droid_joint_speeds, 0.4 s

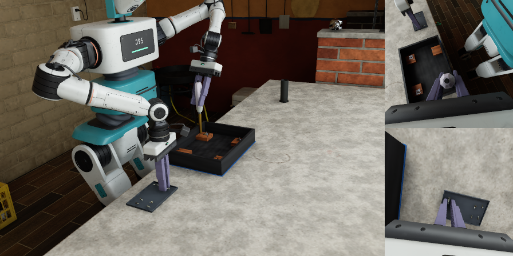R joints 91 58 -115 107 -97 67 44, 422 -299 17, 0 0 -100, 10 -100 0, 12. L joints 122 49 -127 127 -62 47 138, 332 98 163, -9 -43 -90, -98 21 0, 28. Torso joints 337. Base. Camera 1050 -1151 637, -48 80 -38, 87 49 -5

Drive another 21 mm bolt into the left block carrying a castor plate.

[0.00, 0.00, 0.00, 0.00, 0.00, 0.00, 0.00, 0.96, 0.00, 0.00, 0.00, 0.01, -0.01, -0.01, 0.01, 1.00, 0.000, 0.000, 0.000, 0.000]
